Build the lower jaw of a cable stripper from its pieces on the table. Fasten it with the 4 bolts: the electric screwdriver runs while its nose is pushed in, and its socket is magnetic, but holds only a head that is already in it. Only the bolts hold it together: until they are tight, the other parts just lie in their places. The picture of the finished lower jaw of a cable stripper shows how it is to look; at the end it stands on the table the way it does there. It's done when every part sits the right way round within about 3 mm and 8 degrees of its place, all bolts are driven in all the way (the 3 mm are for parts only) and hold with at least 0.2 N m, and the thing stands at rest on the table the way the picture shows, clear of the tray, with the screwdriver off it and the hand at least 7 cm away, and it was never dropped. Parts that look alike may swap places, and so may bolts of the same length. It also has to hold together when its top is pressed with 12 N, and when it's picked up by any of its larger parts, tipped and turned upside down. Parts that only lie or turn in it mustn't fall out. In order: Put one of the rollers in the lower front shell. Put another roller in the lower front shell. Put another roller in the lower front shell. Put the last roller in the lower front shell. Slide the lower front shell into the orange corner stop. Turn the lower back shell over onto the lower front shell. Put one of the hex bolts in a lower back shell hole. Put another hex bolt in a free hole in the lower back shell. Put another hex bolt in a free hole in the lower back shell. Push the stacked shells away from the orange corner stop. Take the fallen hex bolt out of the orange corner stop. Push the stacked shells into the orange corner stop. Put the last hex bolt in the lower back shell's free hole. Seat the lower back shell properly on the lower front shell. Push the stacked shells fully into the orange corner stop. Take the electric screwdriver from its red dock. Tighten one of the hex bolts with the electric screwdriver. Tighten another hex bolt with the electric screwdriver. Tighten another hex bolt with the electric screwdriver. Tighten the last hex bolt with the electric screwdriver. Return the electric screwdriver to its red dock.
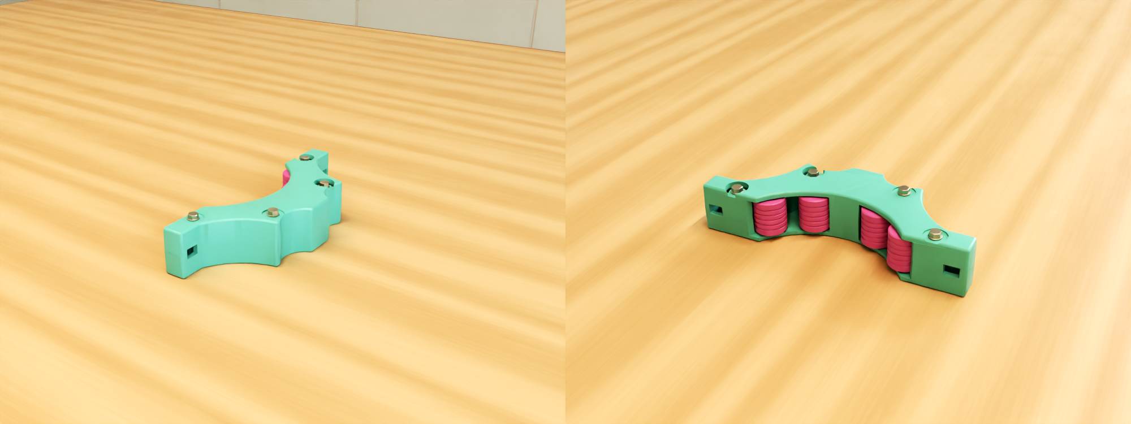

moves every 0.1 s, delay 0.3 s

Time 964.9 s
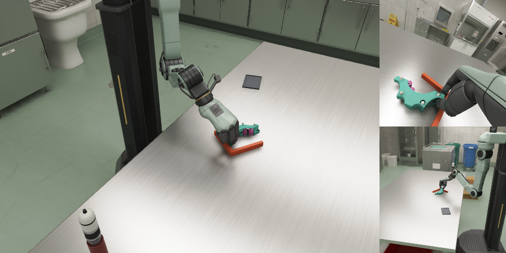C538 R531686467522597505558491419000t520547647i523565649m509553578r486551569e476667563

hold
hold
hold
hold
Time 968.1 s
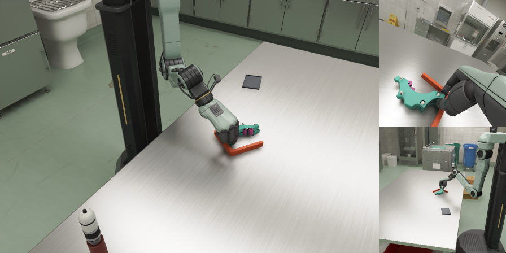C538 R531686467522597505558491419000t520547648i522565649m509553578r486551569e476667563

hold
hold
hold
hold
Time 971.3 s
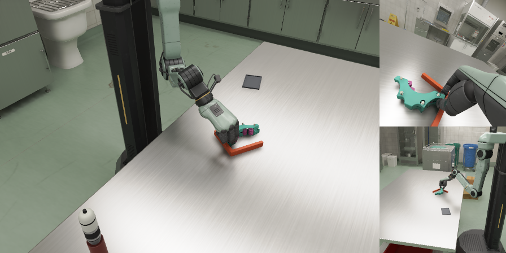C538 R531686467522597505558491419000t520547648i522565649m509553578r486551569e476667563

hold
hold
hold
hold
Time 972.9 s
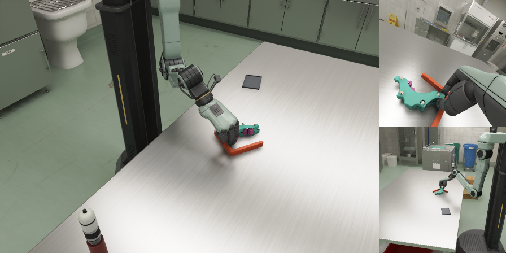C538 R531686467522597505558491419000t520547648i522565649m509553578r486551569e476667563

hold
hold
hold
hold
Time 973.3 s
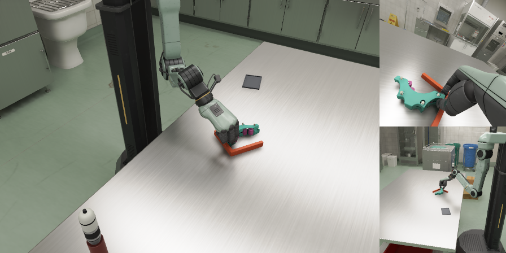C538 R531686467522597505558491419000t520547648i522565649m509553578r486551569e476667563

hold
hold
hold
hold
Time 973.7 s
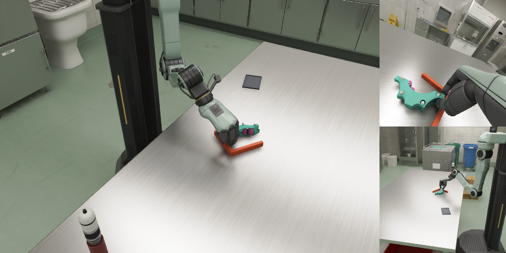C538 R531686467522597505558491419000t520547648i522565649m509553578r486551569e476667563

hold
hold
hold
hold
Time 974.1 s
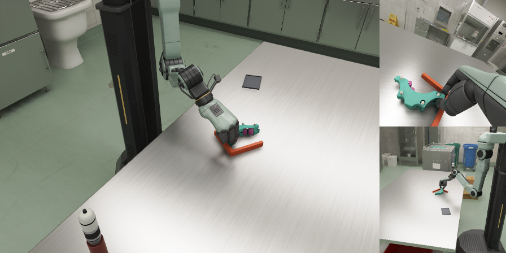C538 R531686467522597505558491419000t520547648i522565649m509553578r486551569e476667563

hold
hold
hold
hold
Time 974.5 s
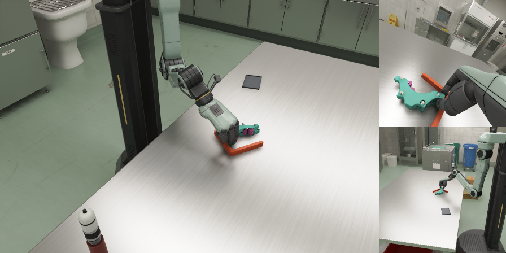C538 R531686467522597505558491419000t520547648i522565649m509553578r486551569e476667563

hold
hold
hold
hold
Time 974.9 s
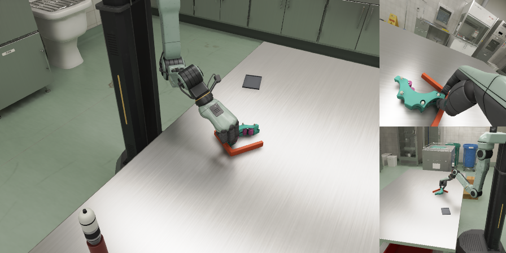C538 R531686467522597505558491419000t520547648i522565649m509553578r486551569e476667563

hold
R501500500
R501499500
R501499500
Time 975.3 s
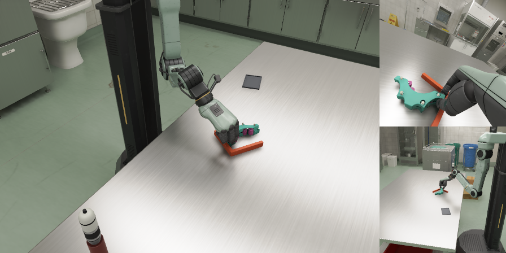C538 R531686467522597505558491419000t520547648i522565649m509553578r486551569e476667563

R502500500
R502500500
R502500500
R503500501
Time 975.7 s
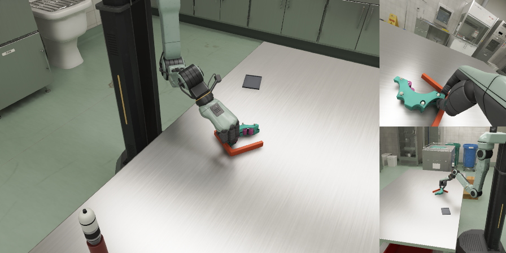C538 R531686467522597505558491419000t520547648i522565649m509553578r486551569e476667563

R503500501
R502499500
R502499500
R502500500
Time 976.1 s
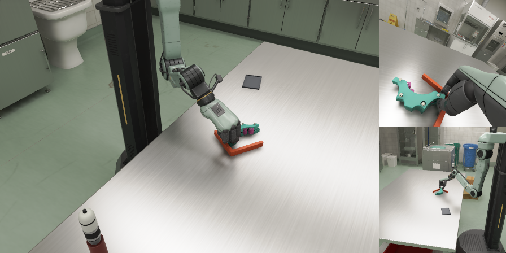C538 R532686467522597505558491419000t520547648i522565649m509553578r486551569e477667563

hold
hold
R500499501
hold
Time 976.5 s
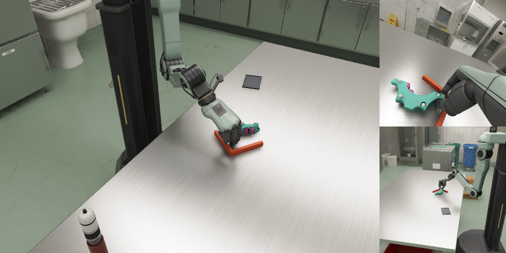C538 R533686467522597505558491419000t520547648i522565649m509553578r486551569e477667562

hold
hold
hold
hold
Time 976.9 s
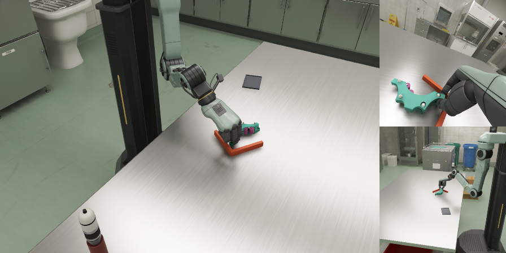C538 R533686467522597505558491419000t520547648i522565649m509553578r486551569e477667562

hold
hold
hold
hold
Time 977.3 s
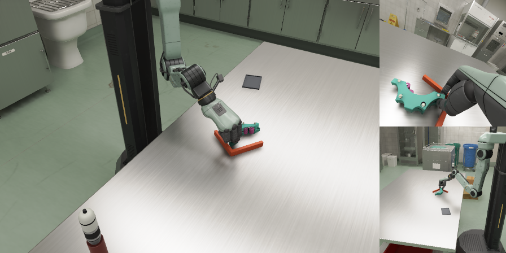C538 R533686467522597505558491419000t520547648i522565649m509553578r486551569e477667562

hold
hold
hold
hold
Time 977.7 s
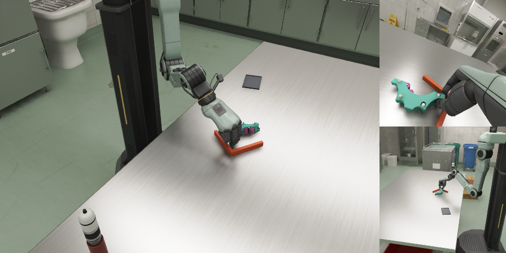C538 R533686467522597505558491419000t520547648i522565649m509553578r486551569e477667562

hold
hold
Rt501502499
hold
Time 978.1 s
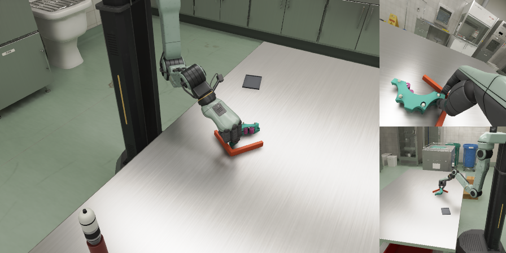C538 R533686467522597505558491419000t520547648i522564649m509553578r486551569e477667562

hold
hold
hold
hold
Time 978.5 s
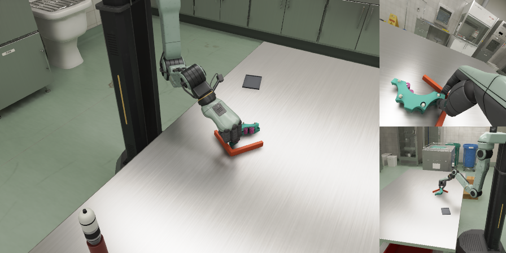C538 R533686467522597505558491419000t520547647i522564649m509553578r486551569e477667562

hold
hold
hold
Rt501502500
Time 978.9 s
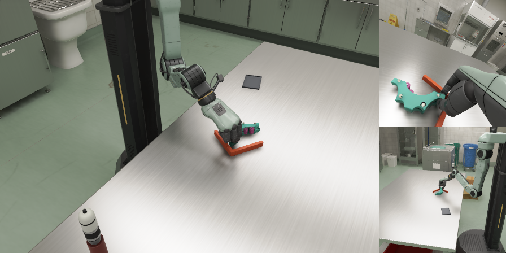C538 R533686467522597505558491419000t520547647i522564649m509553578r486551569e477667562

hold
hold
hold
hold
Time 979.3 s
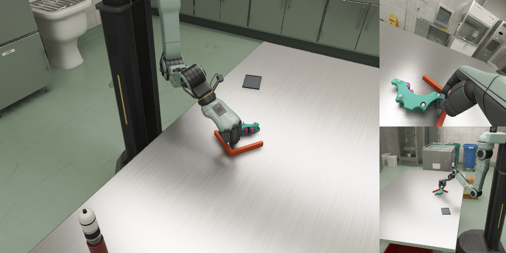C538 R533686467522597505558491419000t520547647i522564649m509553578r486551569e477667562

hold
hold
hold
hold
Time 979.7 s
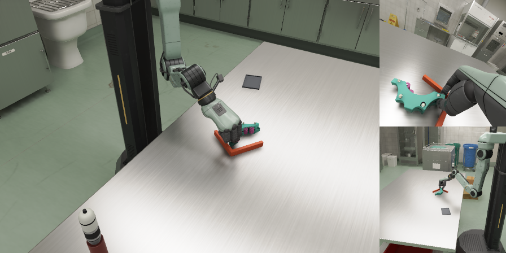C538 R533686467522597505558491419000t520547648i522564649m509553578r486551569e477667562

hold
hold
hold
hold
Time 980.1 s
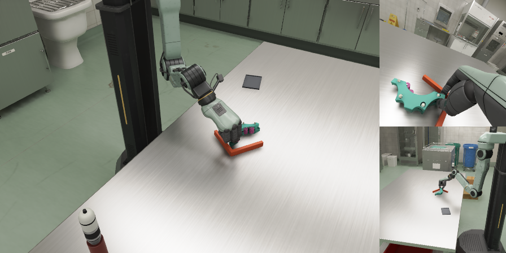C538 R533686467522597505558491419000t520547648i522564649m509553578r486551569e477667562

hold
hold
Ri500498500
hold
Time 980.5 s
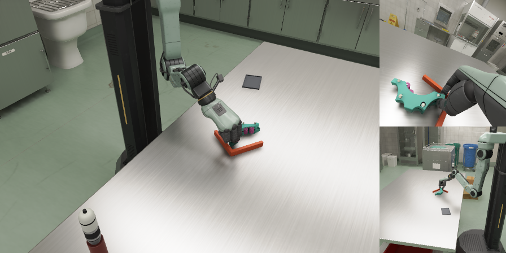C538 R533686467522597505558491419000t520547648i522564649m509553578r486551569e477667562

Rt502503499
Ri501497499
hold
Ri500497499
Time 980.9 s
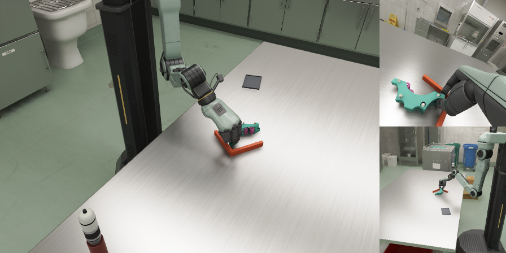C538 R533686467522597505558491419000t520547648i522564649m509553578r486551569e477667562

hold
hold
hold
Rt499503499
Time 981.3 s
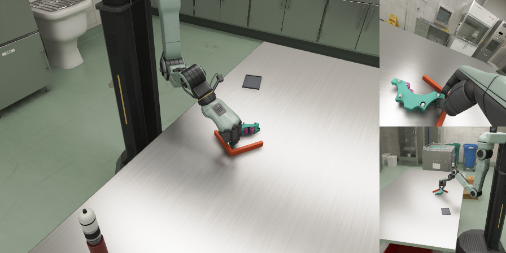C538 R533686467522597505558491419000t521547648i522564649m509553578r486551569e477667562

hold
hold
Rt500503499
hold
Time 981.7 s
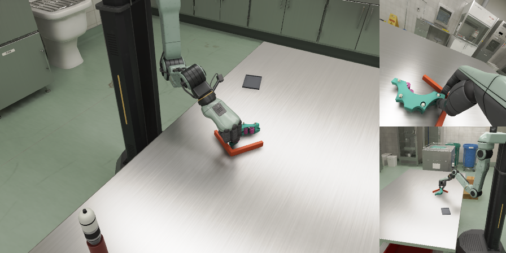C538 R533686467522597505558491419000t520547647i522564649m509553578r486551569e477667562

R500501499500500501500
R500501499501500501500
R500501499502500501500
R500501499503500501500
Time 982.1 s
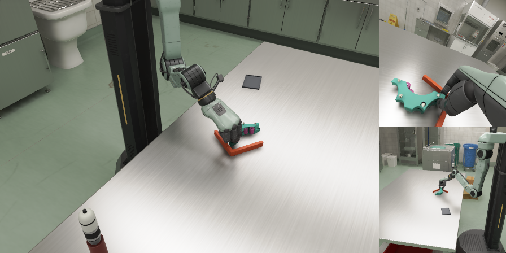C538 R533686467521598505558492419000t520547647i522564649m509553578r486551569e477667562

R500501500503500501500
R500501500502501502500
R501501499502501502500t501503500
R501501499503500501500
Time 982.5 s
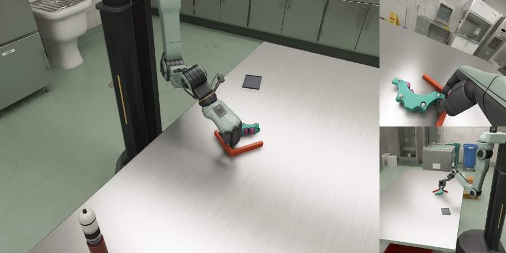C538 R533687467520598509558496419000t520547647i522564649m509553578r486551569e477666560

R500501500503500501500
R500501500503500501500i500496499
R500501500503500501500t501503499i501496499
R501501499503500501500
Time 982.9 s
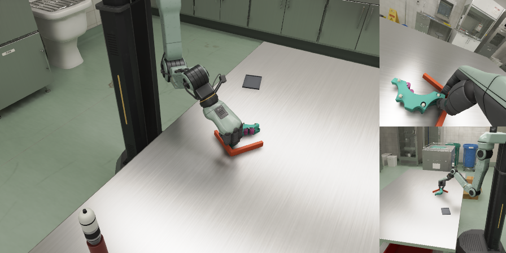C538 R533687467518598512557500418000t520548648i522564649m509553578r486551569e478666558

R501501499502500502500t501503499
R501502499502500502500
R500502499503500501500
R500502499503500501500t501504499
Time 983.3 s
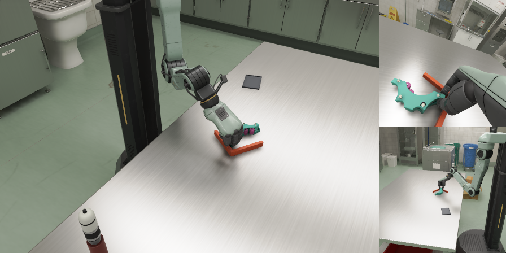C538 R533687467516597516557505418000t520548648i523564649m509553578r486551569e479665555

hold
R501501500501500501500
hold
hold
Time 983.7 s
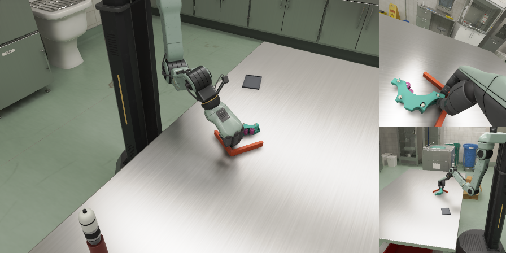C538 R533688466514597520557508418000t520548648i523564649m509553578r486551569e480665552

Ri500497499
hold
hold
hold
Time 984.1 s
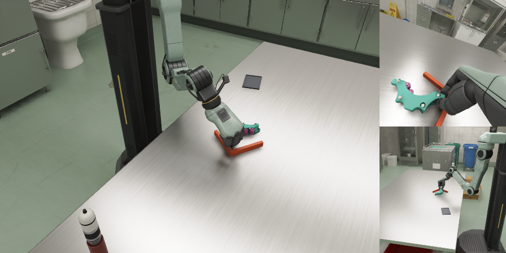C538 R533688466513597520557509419000t520548648i523563649m509553578r486551569e480665552

Rt502504499
hold
hold
hold
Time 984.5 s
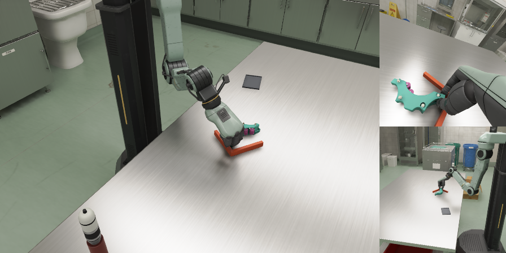C538 R533688466513597520557509419000t520548648i522563649m509553578r486551569e480665552

hold
hold
hold
hold
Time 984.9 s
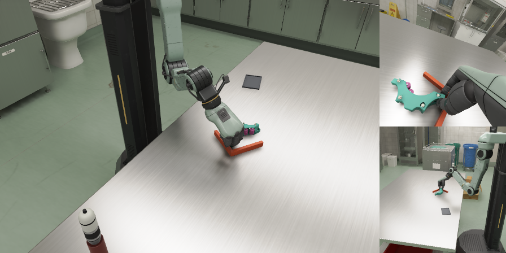C538 R533688466513597520557509419000t520548648i522563649m509553578r486551569e480665552

hold
hold
hold
hold
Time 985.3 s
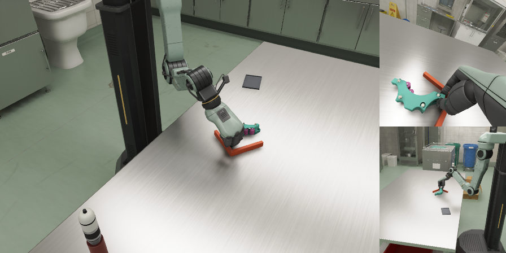C538 R533688466513597520557509419000t520548648i522563649m509553578r486551569e480665552

hold
hold
hold
hold
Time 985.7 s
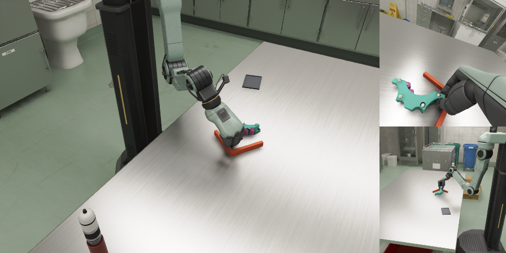C538 R533688466513597520557509419000t520548648i522563649m509553578r486551569e480665552

hold
hold
hold
hold
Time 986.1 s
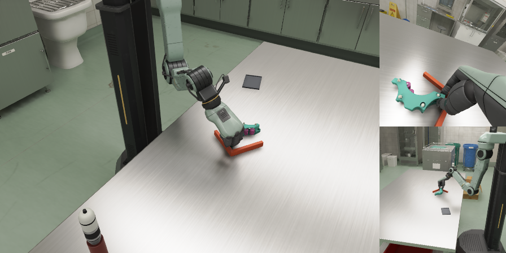C538 R533688466513597520557509419000t520548648i522563649m509553578r486551569e480665552

Rt502504499
hold
hold
hold
